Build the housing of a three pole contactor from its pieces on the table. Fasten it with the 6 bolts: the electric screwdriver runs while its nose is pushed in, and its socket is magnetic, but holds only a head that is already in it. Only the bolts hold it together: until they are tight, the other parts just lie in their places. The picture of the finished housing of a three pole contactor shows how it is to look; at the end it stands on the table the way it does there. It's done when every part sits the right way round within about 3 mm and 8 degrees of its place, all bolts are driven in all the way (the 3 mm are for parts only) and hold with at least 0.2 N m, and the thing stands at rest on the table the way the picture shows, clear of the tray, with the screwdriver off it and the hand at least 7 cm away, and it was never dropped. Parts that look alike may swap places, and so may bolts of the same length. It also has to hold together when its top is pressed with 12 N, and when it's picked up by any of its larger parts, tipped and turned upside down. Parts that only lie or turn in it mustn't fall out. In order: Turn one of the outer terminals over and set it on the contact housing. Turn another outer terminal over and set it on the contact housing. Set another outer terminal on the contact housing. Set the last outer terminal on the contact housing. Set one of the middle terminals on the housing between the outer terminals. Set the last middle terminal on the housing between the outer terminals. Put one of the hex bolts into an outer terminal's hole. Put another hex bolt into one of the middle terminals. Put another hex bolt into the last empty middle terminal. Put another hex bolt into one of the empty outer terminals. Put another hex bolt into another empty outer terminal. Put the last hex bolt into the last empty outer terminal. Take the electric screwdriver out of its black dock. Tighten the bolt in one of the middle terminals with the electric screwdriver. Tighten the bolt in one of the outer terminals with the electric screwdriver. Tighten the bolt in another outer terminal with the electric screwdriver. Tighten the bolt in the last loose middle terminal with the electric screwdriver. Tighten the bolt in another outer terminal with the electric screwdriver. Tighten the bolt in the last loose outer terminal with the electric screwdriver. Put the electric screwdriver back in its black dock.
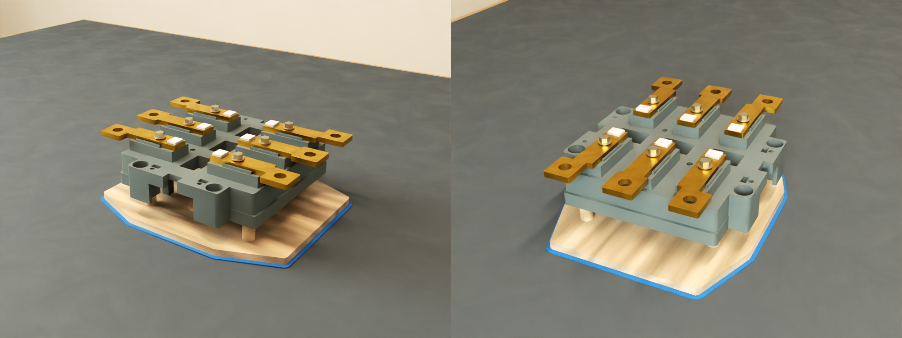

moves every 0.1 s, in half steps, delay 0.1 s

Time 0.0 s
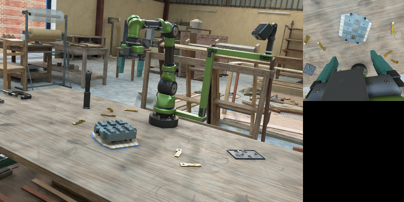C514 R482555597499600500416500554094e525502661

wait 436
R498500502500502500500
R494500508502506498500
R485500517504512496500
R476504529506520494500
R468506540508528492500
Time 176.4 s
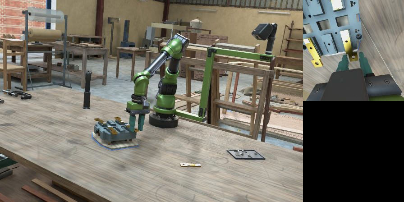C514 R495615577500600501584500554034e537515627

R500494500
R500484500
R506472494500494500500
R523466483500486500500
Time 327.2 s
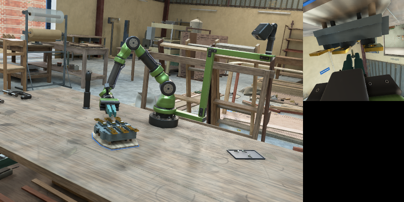C514 R466605599530519406595501531011e478523667

R498510498
R498508498
R498506498
R500504500
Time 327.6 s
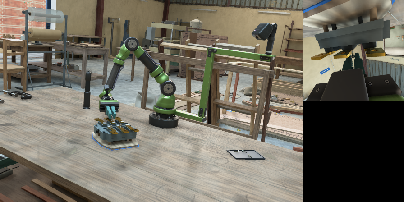C514 R466607598530519406595501531011e476525666

hold
R500502500
hold
hold
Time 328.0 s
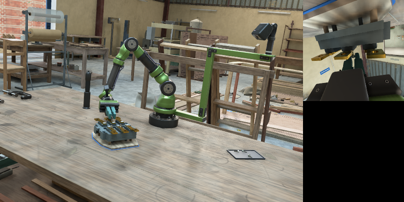C514 R466608598530519406595501531011e476525666

R500502500
hold
hold
R500504500
R500508500
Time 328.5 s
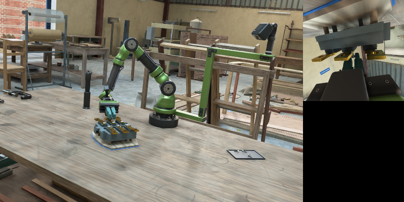C514 R466608598530519406595501531011e476526666

R500510502
hold
hold
R500500500
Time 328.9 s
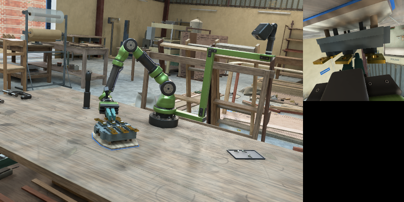C514 R466610598530519406595501531011e474527666

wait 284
R500502498500500500515
R500502498500500500507
R500500500
hold
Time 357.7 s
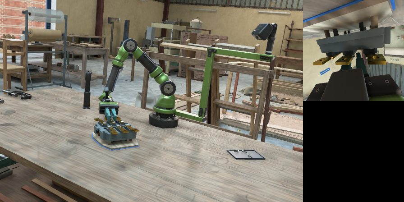C514 R466610598530519406595501531025e474527666

hold
hold
hold
R500492500
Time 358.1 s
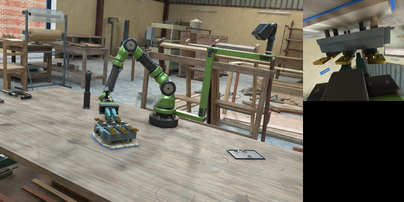C514 R466610598530519406595501531018e474527666

R500478500
R516468493502498500500
R543466482506492500500
R572476470510486501500
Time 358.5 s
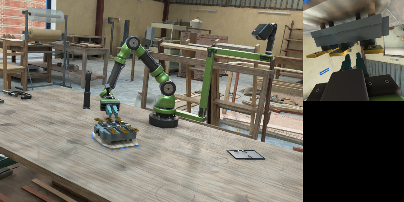C514 R470604596532521408594501533018e480521665

R592490463512484503500
R600500460512482503500
R600504460512482503500
R602504464514482503500
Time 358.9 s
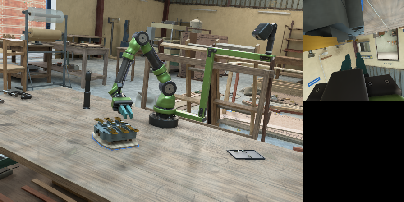C514 R488603589542529414590499544018e488516660

R606504470514480505500
R610504476512480505500
R609506484512482505500
R609504490512480505500
